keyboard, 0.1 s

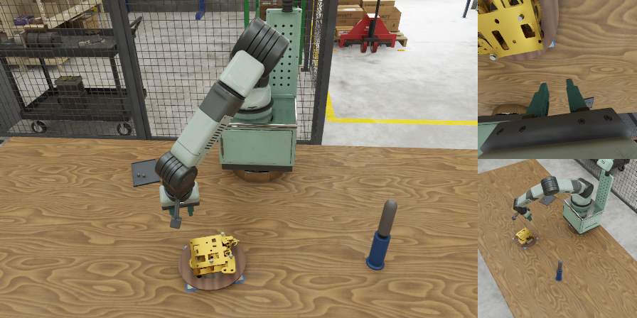R -180 689 748, -11 91 39, -98 -3 -20, 36. Camera 806, -2 57 82, 100 3 0

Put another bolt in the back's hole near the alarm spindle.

> a11 f2 w19 i1 q1
